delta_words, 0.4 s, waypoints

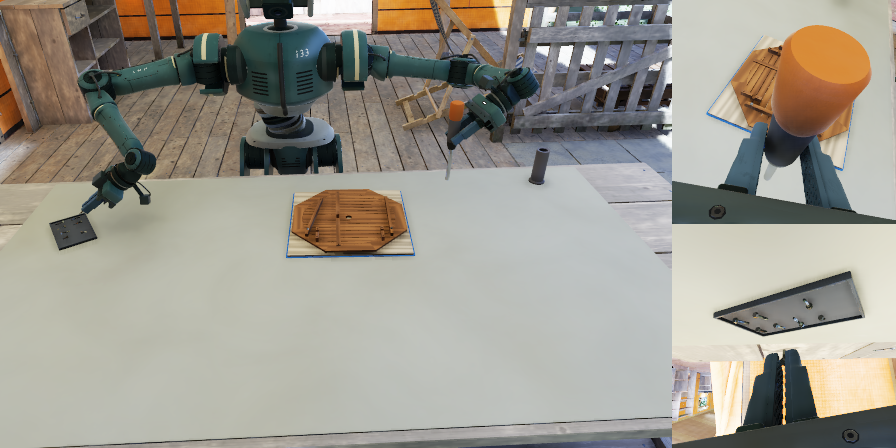R -681 723 1186, -80 60 -9, 22 15 -96, 5. L 292 547 1219, -79 60 -17, -21 -1 98, 29. Base. Camera 793, -1 55 83, 100 1 0

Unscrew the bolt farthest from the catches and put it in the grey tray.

R left 21 down 30 near 3 tipnear 9 cw 8 tipleft 1 close 5 L up 1 tipaway 0 close 29 B500500500
